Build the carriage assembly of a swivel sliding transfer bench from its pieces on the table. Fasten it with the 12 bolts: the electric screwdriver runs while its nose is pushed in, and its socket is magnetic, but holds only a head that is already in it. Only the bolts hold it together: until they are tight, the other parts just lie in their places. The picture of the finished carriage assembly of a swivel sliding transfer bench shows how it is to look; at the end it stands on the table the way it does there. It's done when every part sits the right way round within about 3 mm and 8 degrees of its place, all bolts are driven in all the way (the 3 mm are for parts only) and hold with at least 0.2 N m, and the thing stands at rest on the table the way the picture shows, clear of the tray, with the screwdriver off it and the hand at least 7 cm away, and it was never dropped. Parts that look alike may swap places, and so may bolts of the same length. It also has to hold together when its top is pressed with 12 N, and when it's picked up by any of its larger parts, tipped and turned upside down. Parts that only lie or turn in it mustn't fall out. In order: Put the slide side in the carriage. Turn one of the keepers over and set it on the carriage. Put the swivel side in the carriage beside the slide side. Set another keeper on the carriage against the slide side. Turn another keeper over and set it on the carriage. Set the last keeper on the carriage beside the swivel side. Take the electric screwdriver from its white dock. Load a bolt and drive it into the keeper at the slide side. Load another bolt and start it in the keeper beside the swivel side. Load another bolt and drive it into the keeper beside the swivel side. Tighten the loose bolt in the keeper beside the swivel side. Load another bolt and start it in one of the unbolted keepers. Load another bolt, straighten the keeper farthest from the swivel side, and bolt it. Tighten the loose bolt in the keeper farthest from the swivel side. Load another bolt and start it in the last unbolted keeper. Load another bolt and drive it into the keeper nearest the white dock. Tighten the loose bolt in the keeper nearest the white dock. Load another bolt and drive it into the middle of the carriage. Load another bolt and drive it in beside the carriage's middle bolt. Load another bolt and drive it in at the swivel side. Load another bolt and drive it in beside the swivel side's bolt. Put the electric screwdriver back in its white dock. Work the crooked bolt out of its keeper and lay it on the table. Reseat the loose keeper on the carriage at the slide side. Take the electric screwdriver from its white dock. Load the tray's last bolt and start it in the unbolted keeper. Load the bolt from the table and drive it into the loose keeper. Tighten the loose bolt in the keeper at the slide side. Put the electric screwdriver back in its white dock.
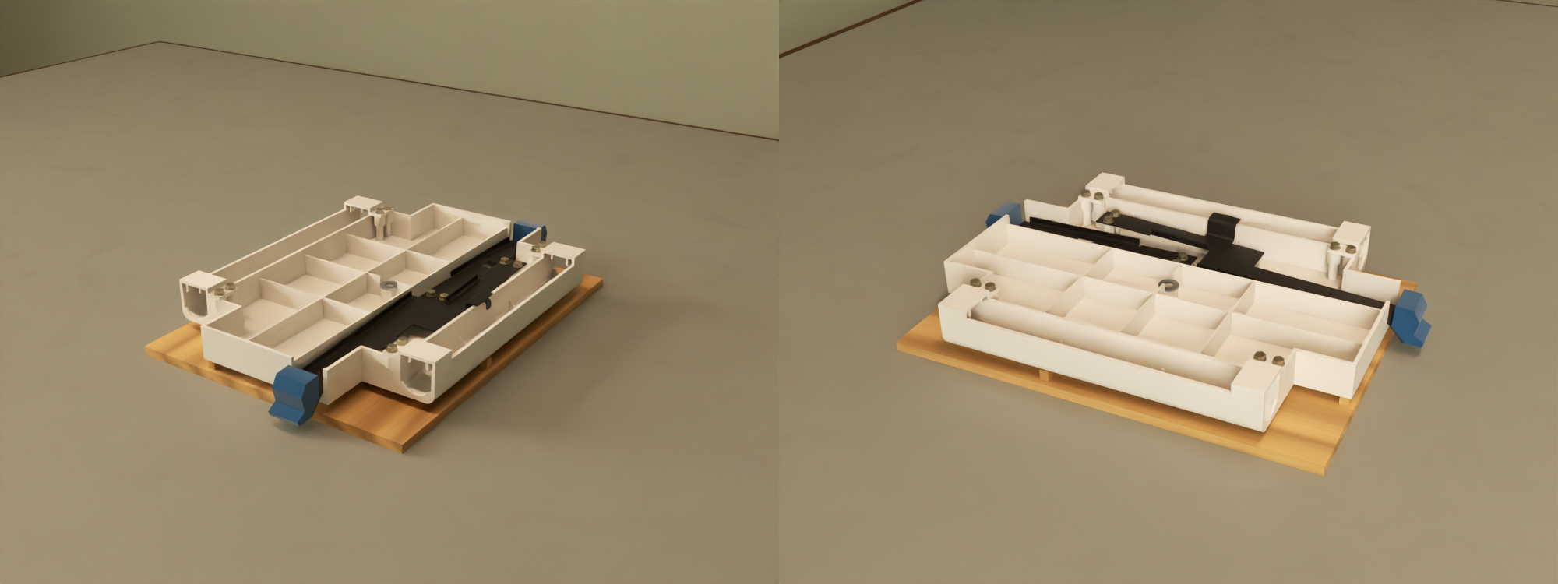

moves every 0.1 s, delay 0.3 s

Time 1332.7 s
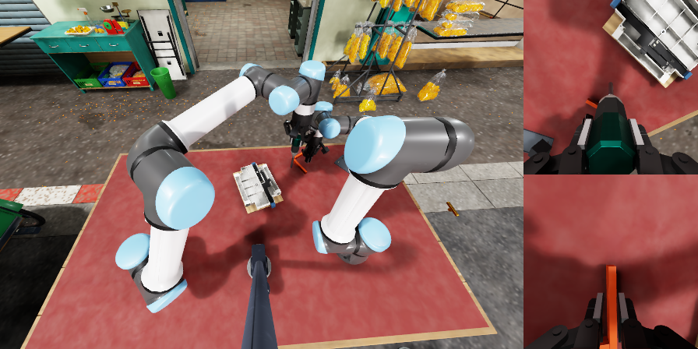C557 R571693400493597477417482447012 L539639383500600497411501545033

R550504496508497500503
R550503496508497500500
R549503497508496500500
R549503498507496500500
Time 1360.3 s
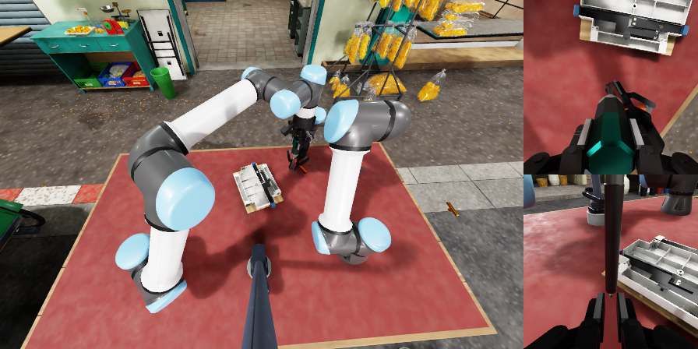C557 R541690385458535416411499545012 L539642382499600498448501585033

R502500506 L494488488
R503500508 L493490485
L496494490
L499498498
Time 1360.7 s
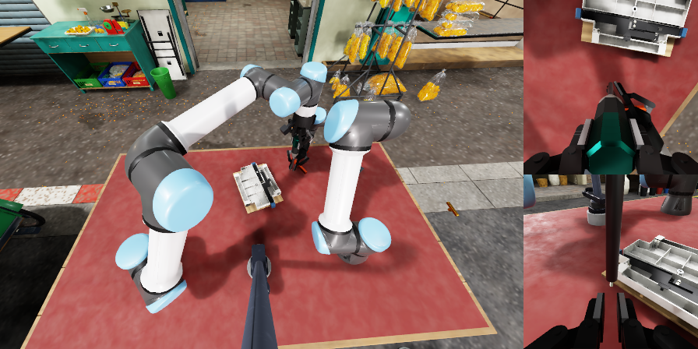C557 R541690386458535416411499545012 L537638378499600498448501585033

R500501500
hold
hold
hold
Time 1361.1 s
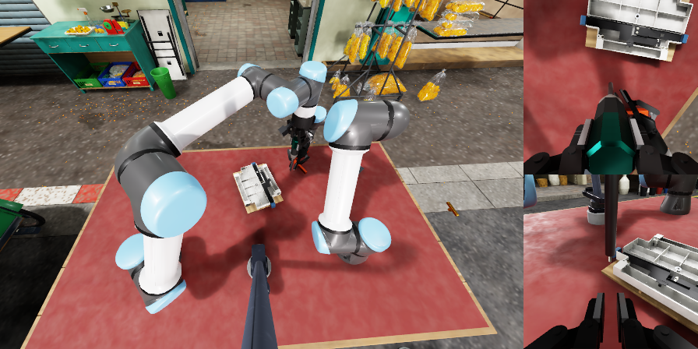C557 R542690387458535416411499545012 L536637377499600498448501585033

hold
hold
hold
hold
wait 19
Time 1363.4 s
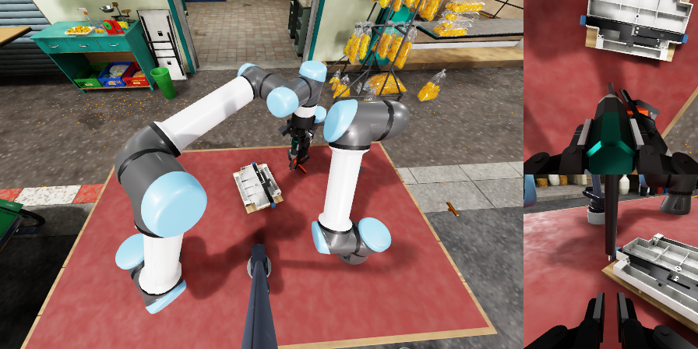C557 R542690387458535416411499545012 L536637377499600498448501585033

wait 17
L499499500
R502499505 L496500502500498500500
R504499511 L491501504500496500500
R498500515502495500500 L483504508500492500500
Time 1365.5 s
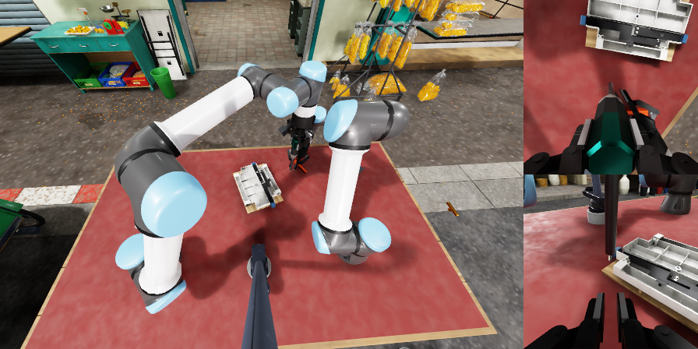C557 R542690387458535416411499545012 L536637377499600498448501585033

R487501517504489500503 L474507513500488500500
R478501515506486499503 L468510516500486500500
R473502512507484499495 L465510516500485500500
R470501510507483500500 L464510516500484500500
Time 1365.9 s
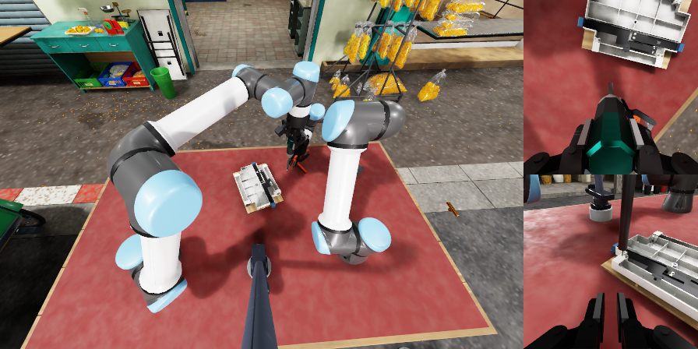C557 R540690393464538415408498538016 L529639381499600498438501579033

R470501509507483500495 L463509516500483500500
R470501509507483500500 L464509516500484500500
R470501509507483499500 L466511515500485501500
R470501509507483499500 L474516512500488501500
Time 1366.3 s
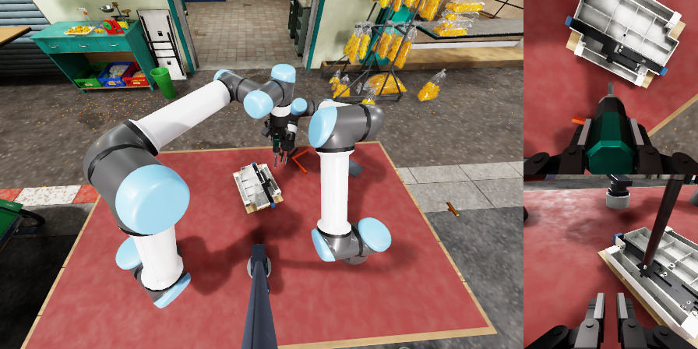C557 R526691399489549413401496510009 L511645389501600497419502559033

R471501511507483500500 L483521508501492500500
R471502511507483500500 L492520504501496500500
R472502509507484499500 L498515501
R475507507506485499500 L500508500
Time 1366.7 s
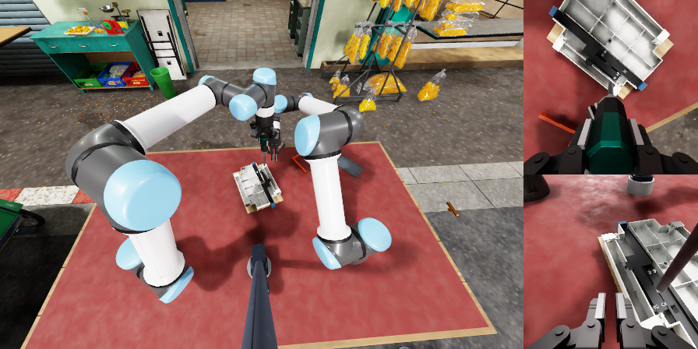C557 R515691403509557418401497487009 L502652394501600498411502546033

R479514507505488500500
R487518505503493500500
R496516502
R500511500
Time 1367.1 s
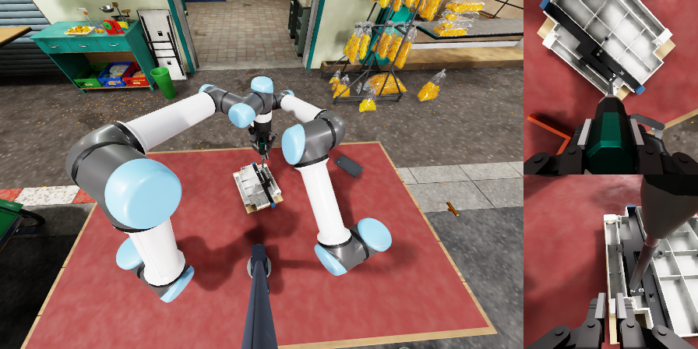C557 R503695407528564428407500464009 L501656394501600498411501545033

hold
hold
L500499500
R500500500
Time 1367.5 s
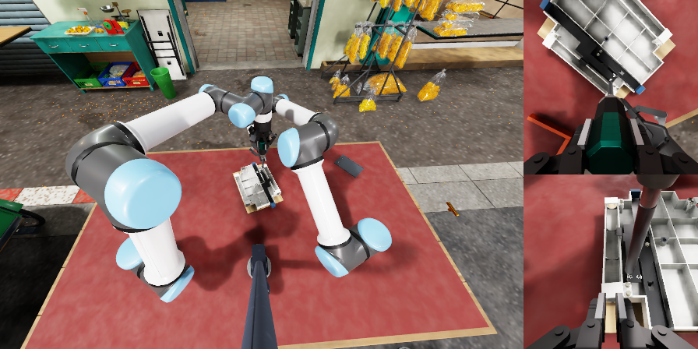C557 R503699407528564429407500463009 L501656394501600498411501545033

hold
hold
hold
hold
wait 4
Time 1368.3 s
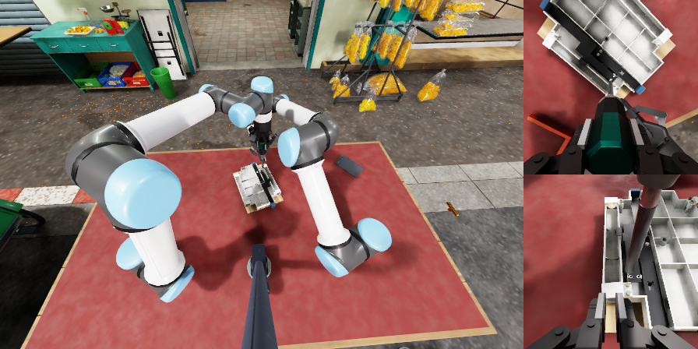C557 R503699407528564429407500463009 L501656394501600498411501545033

hold
hold
hold
hold
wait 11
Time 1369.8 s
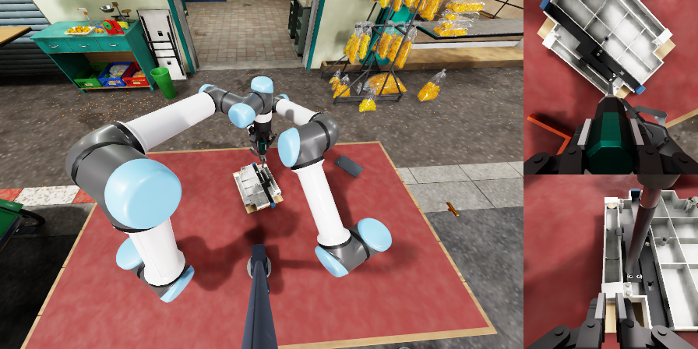C557 R503699407528564429407500463009 L501656394501600498411501545033

hold
hold
hold
hold
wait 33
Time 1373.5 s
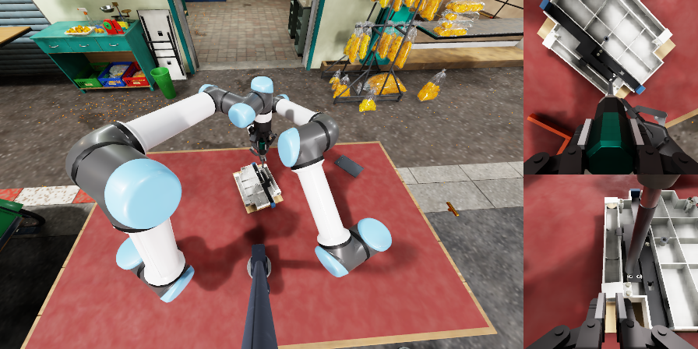C557 R503699407528564429407500463009 L501656394501600498411501545033

hold
R500502500 L500500500
R499507499 L499501498
R499513499500499500500 L498503497
R499518500 L497503497
R500519500 L498503498
R500516500
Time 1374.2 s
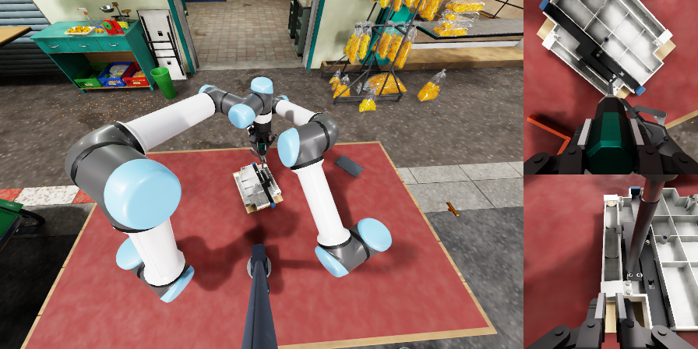C557 R503702407529564429407500463009 L501657393501600498411501545033

R500512500
R500507500
R500505499
hold
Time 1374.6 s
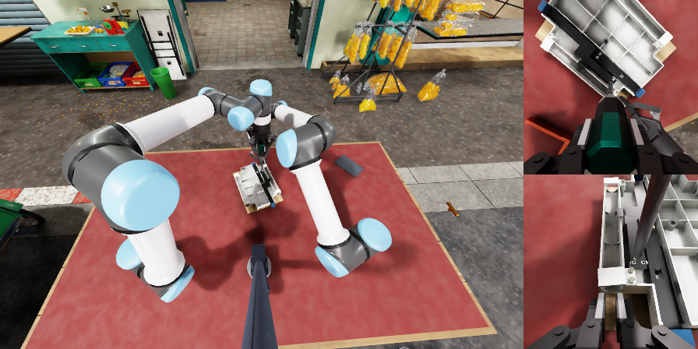C557 R503709407529564429407500463009 L500658393501600498411501545033

R500503498500500500497
hold
hold
R500503498500500500503
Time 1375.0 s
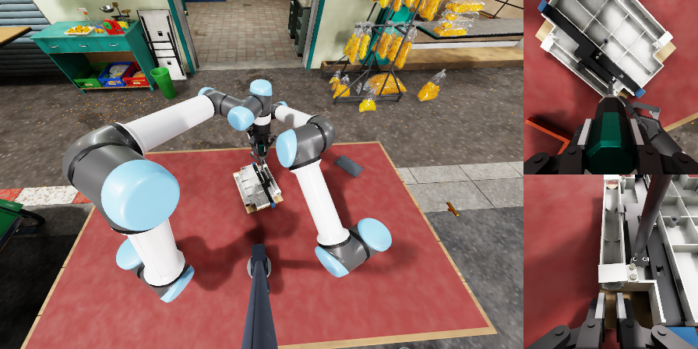C557 R503709407528564429407500463000 L500658393501600498411501545033

hold
hold
hold
hold
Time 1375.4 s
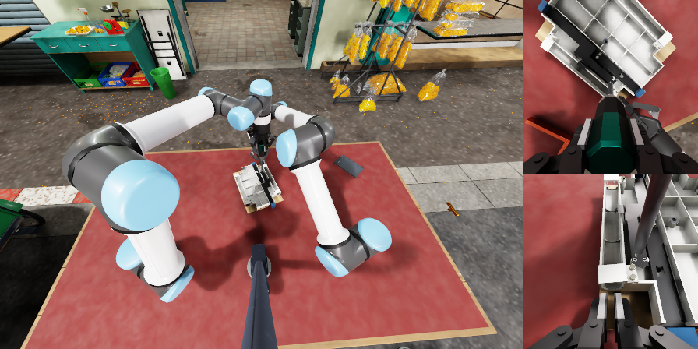C557 R503709407528564429407500463008 L500658393501600498411501545033

hold
hold
hold
hold
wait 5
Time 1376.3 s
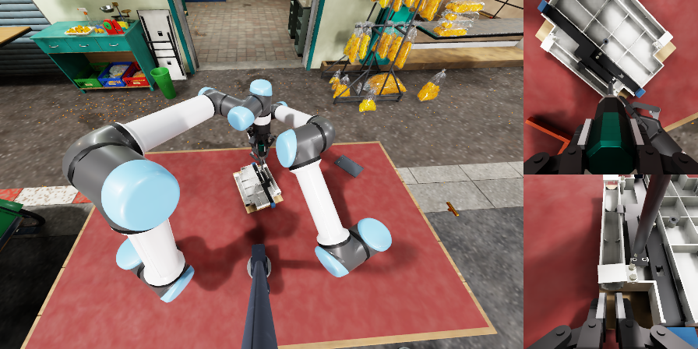C557 R503709407528564429407500463008 L500658393501600498411501545033

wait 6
L500500500
L500501500
hold
L500500500
L500500500
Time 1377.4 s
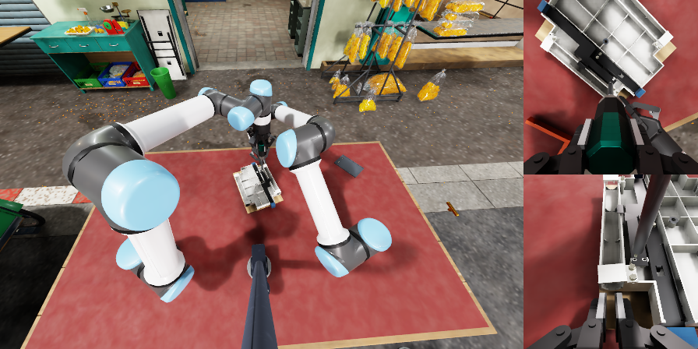C557 R503709407528564429407500463008 L500659393501600498411501545033

L500501500
hold
L500500500
L500500500
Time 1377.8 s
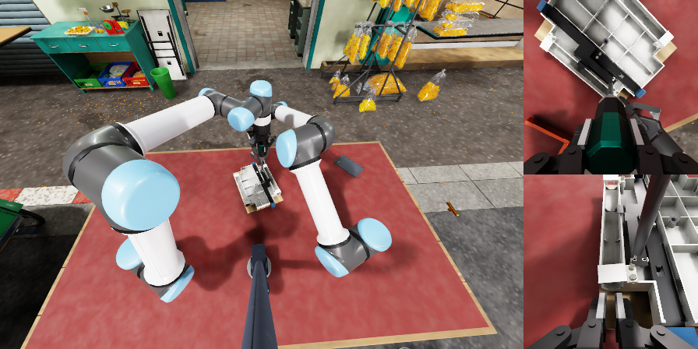C557 R503709407528564429407500463008 L500659393501600498411501545033

hold
L500500500
L500501500
hold
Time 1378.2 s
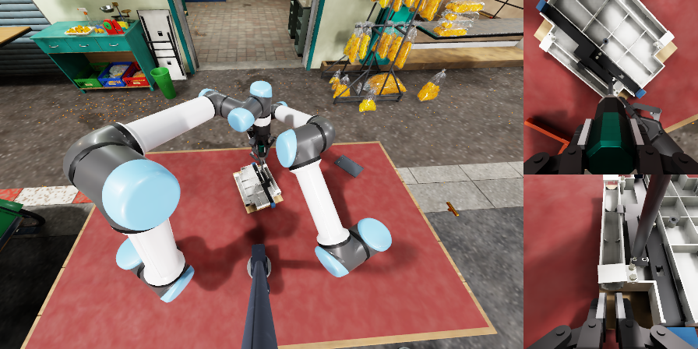C557 R503709407528564429407500463008 L500660393501600498411501545033

hold
R500503499 L500500500
hold
L500500500
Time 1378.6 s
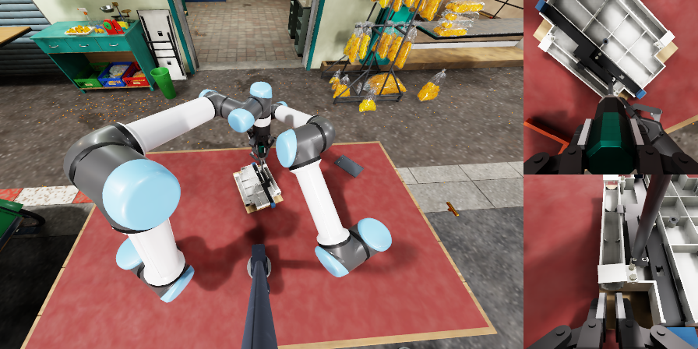C557 R503709407528564429407500463008 L500660393501600498411501545033

L500500500
L500501500
hold
L501500500
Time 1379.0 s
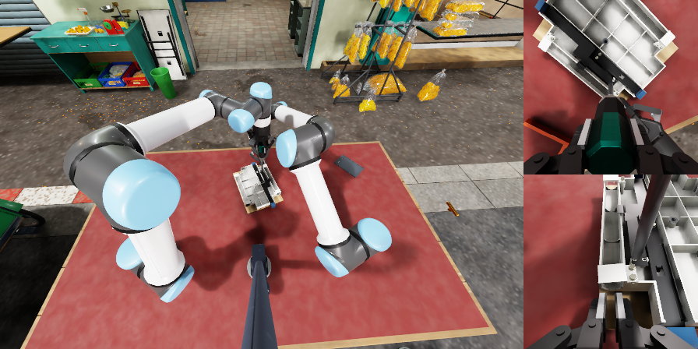C557 R503709407528564429407500463008 L500661393501600498411501545033

L501500500
L500501501
L499501501
hold
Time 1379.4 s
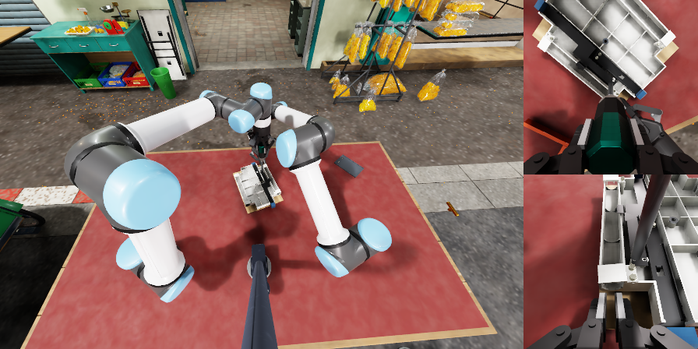C557 R503709407528564429407500463008 L501661393500600498411501545033

L499501500
L499501499
hold
L501501499
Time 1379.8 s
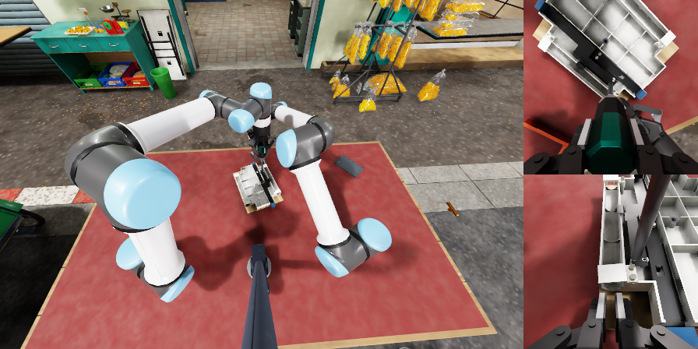C557 R503709407528564429407500463008 L500661393501600498411502545033

hold
L501501500
L501501501
hold
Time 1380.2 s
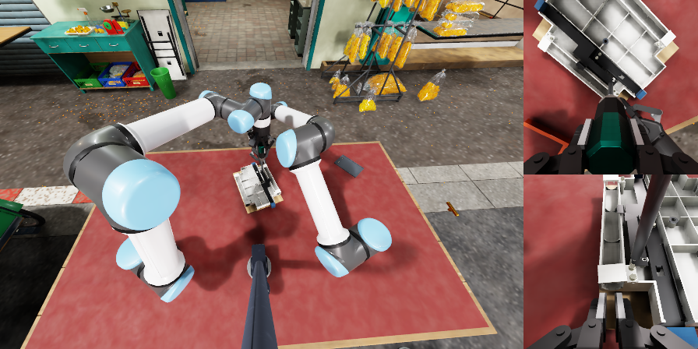C557 R503709407528564429407500463008 L500661392501600499411501545033

hold
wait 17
L499501500
hold
hold
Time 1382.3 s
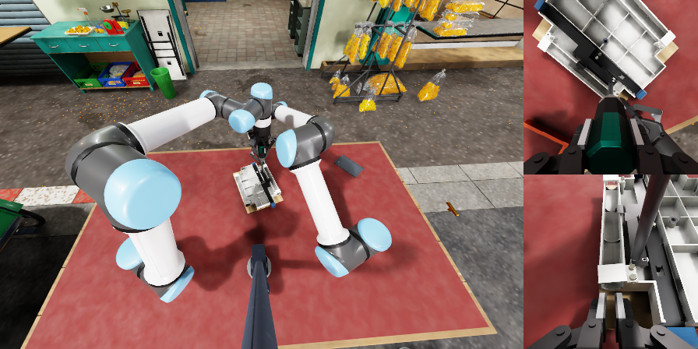C557 R503709407528564429407500463008 L501661393500600498411501545033

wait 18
L500502500
L500503500
L500504500
L500504500
L500504500
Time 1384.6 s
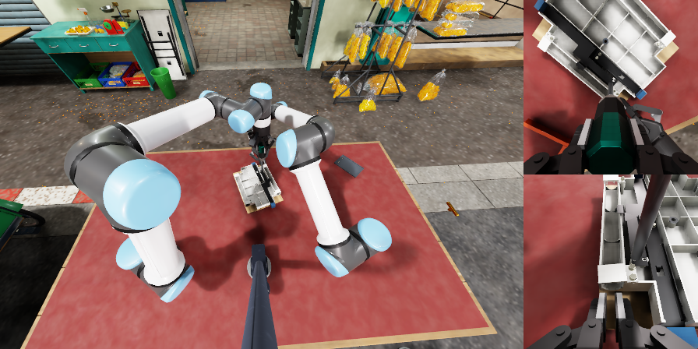C557 R503709407528564429407500463008 L500661393501600498411501545033

L500504500
L500504500
L500505500
hold
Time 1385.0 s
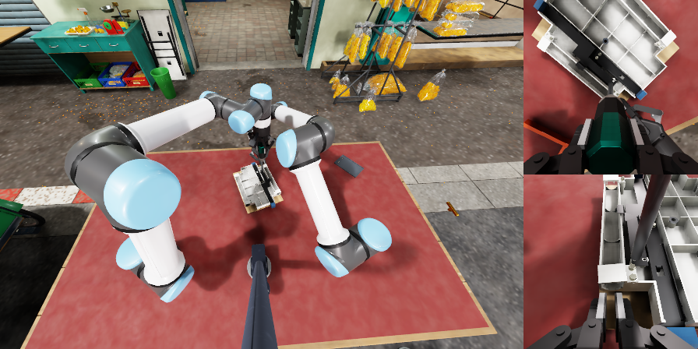C557 R503709407528564429407500463008 L500662393501600498411501545033

hold
hold
L500504500
L500505500
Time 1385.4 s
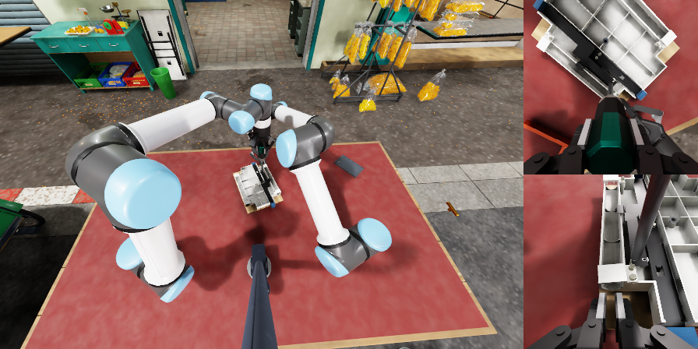C557 R503709407528564429407500463008 L500662393501600498411501545033

hold
L500505500500500500500
hold
hold
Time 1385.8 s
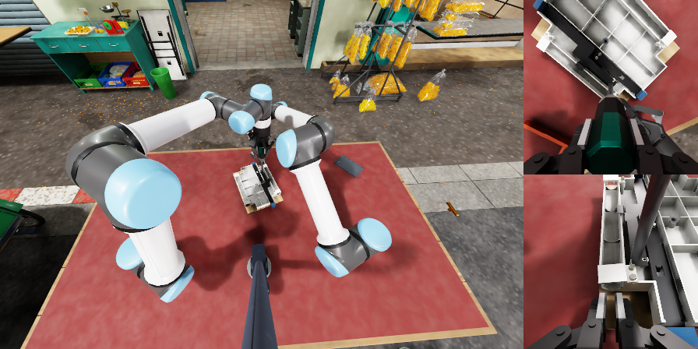C557 R503709407528564429407500463008 L500662393501600498411501545033

hold
hold
hold
hold
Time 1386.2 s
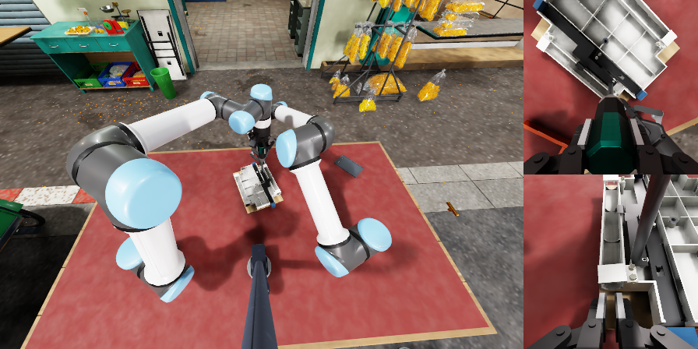C557 R503709407528564429407500463008 L501662393500600498411501545033

hold
L500505500
hold
hold
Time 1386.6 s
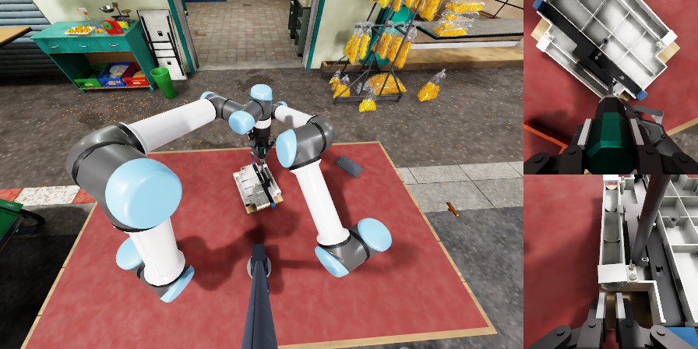C557 R503709407528564429407500463008 L501663393500600498411501545033

hold
hold
hold
hold
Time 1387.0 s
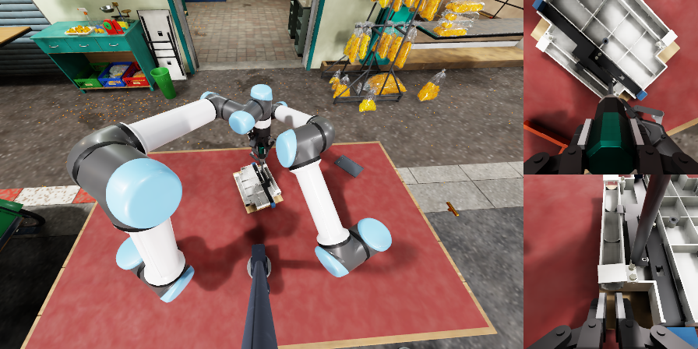C557 R503709407528564429407500463008 L501663393500600498411501545033

L499505500
hold
hold
hold
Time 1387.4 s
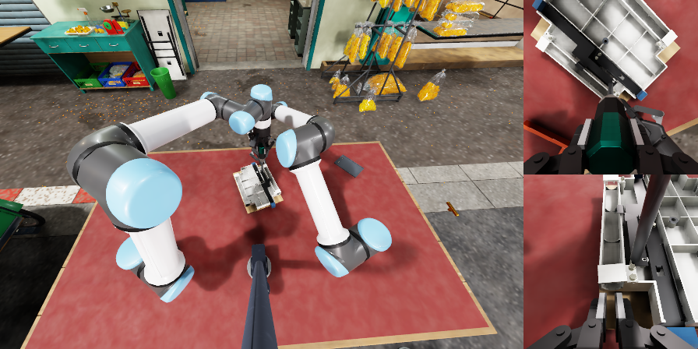C557 R503709407528564429407500463008 L501663393500600498411501545033

hold
hold
hold
hold
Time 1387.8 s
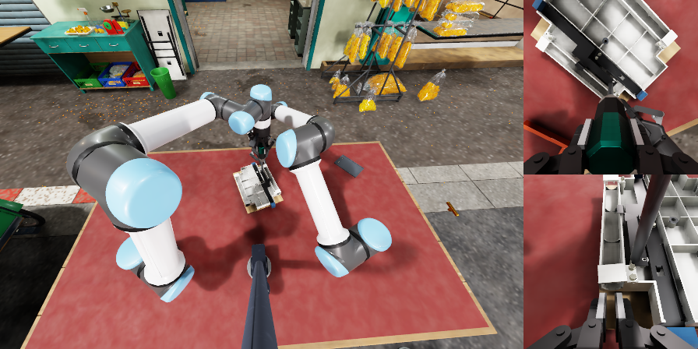C557 R503709407528564429407500463008 L500663393501600498411502545033

hold
hold
hold
hold
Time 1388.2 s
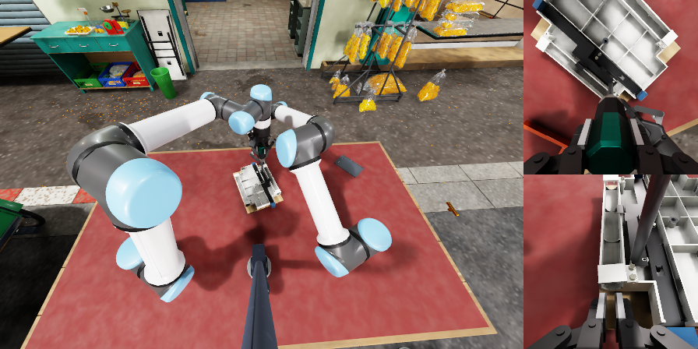C557 R503709407528564429407500463008 L500663393501600498411502545033

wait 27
L500502499
L500495499
L500486499
L499476499
L500472500
R500502499 L500484501
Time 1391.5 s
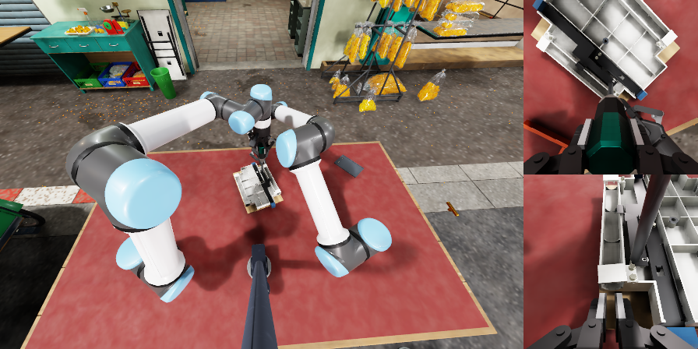C557 R503709407528564428407500463008 L500661392500600498411501545033

R500499500
R500493499 L500499500
R500482499
R500469499
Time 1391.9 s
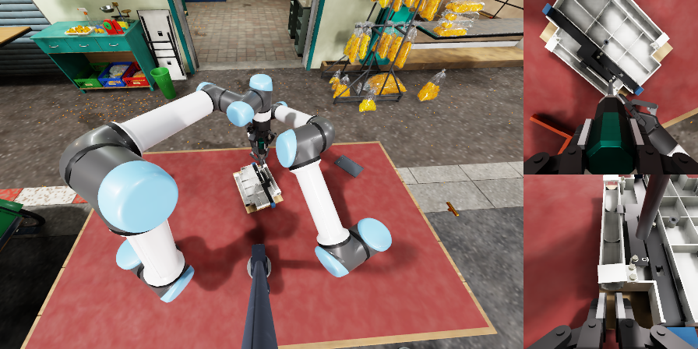C557 R503709407528564429407500463008 L500654393501600498411501545033

R503463500501500501500
R512462502502499501500
R524471504504498502500 L504495499
R536484504506497504500 L513485497
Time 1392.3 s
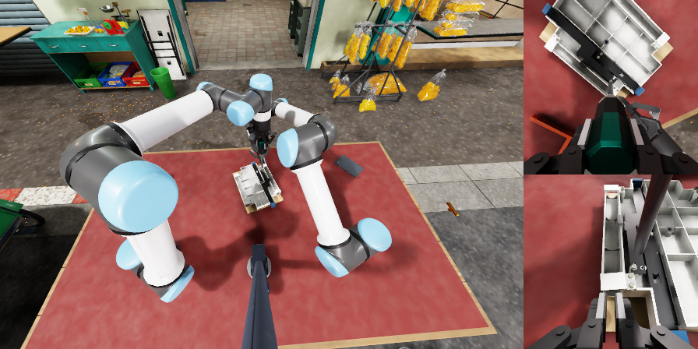C557 R503700406528564429407500463008 L500654392501600498411501545033

R546494505508497505505 L525478494
R549501504508497505500 L539480492
R548503504509496505496 L548485491
R548504505509496504500 L549486489
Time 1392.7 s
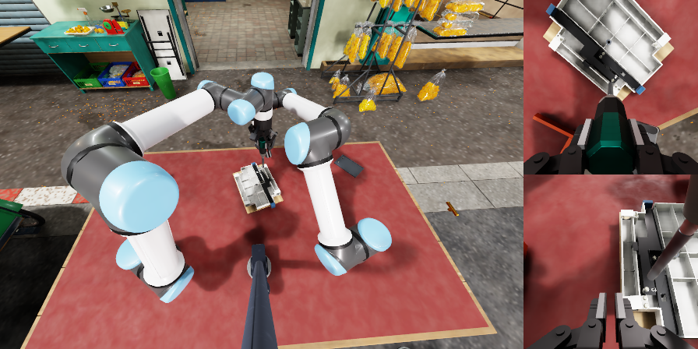C557 R515690408527571435408498460008 L504649392501600498411501545033

R549504506509496504500 L548486488
R548505507509496505500 L545488489
R548504507510496505500 L538490491
R548504506510496505500 L526492494
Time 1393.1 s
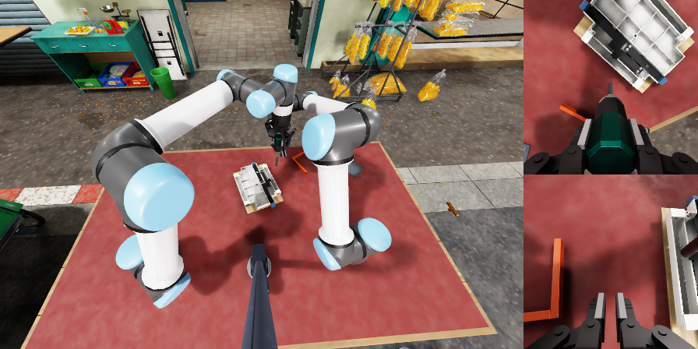C557 R537691410525580445411497455010 L524642387500600498411501545033

R549504506509496505503 L515494497
R549503506509496505500 L506497499
R550503506510496505500 L501499500
R550503505510496505500
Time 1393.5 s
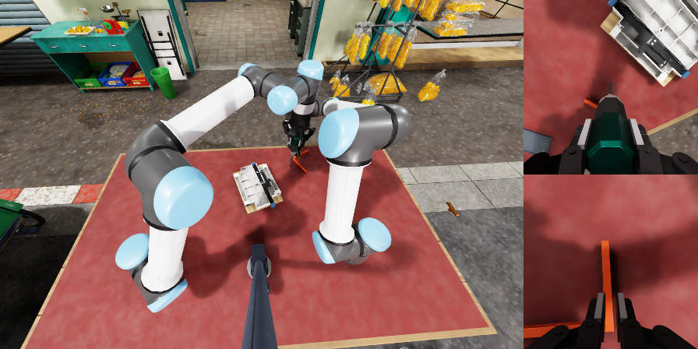C557 R558693412520588458413496450010 L539639383500600498411501545033

R551504505509497504500 L500498500
R550503506509497504500
R548504506509496505500
R546504506509496505505
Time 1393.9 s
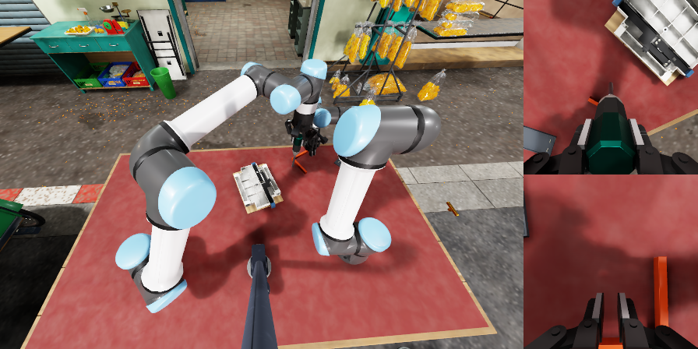C557 R583695415514595472417496445013 L540638383501600498411502545033

R548504506509496504503
R549502505509496504500
R550503504509497505500
R547505505509497505500
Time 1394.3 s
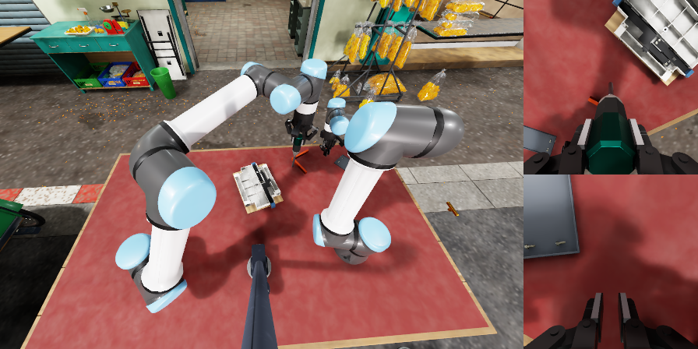C557 R603697417508599486420498440015 L540638383501600498411502545033

R540510505507497503500
R526519504504498502500
R513524503502499501500
R504521501
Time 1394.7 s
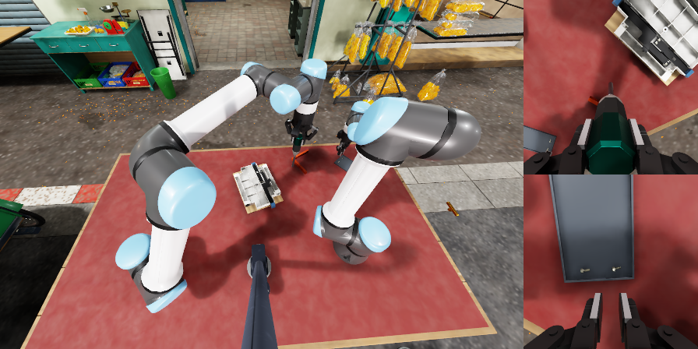C557 R622698419502600497423500436016 L540638383501600498411502545033

R500514500
R499506500
hold
R500500500
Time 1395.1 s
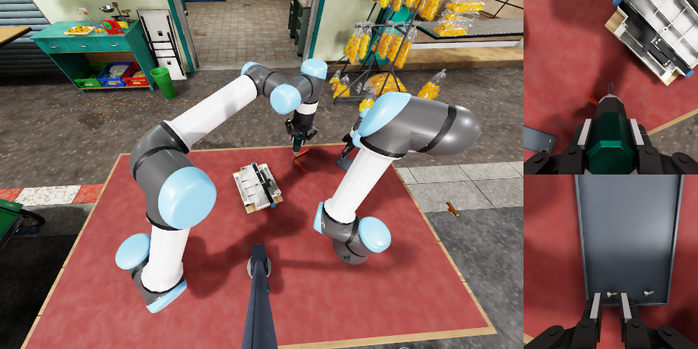C557 R627708419500600500424500435016 L540638383501600498411501545033

hold
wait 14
R499501501501499500500
R498503503501498500500
R498505502
